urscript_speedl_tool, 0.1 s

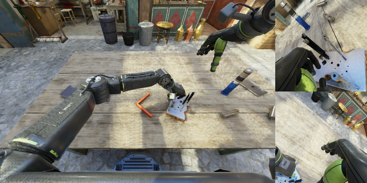R 278 223 354, 0 100 0, 0 0 100, 96, tips 15 -12 123, 21 106 124, 4 106 125, -13 107 122, -28 104 102. L 231 500 353, 6 100 1, -99 6 -16, 12, tips 17 -28 106, 17 -67 108, 7 -43 74, -10 -40 66, -22 -39 59. Base. Head 0 50. Camera 564, 0 77 64, 100 0 0

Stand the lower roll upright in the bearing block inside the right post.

speedl(in_tool([0.000, 0.000, 0.000, 0.00, 0.00, 0.00]), a=5) # right
rq_move(0) # right
set_thumb([0.000, 0.000, 0.000]) # right
set_index([0.000, 0.000, 0.000]) # right
set_middle([0.000, 0.000, 0.000]) # right
set_ring([0.000, 0.000, 0.000]) # right
set_little([0.000, 0.000, 0.000]) # right
speedl(in_tool([-0.008, -0.016, -0.179, 0.00, 0.00, 0.00]), a=5) # left
rq_move(221) # left
set_thumb([0.000, 0.000, 0.000]) # left
set_index([0.000, 0.000, 0.000]) # left
set_middle([0.000, 0.000, 0.000]) # left
set_ring([0.000, 0.000, 0.000]) # left
set_little([0.000, 0.000, 0.000]) # left
set_base([0.000, 0.000, 0.00])
set_head([0.00, 0.00])
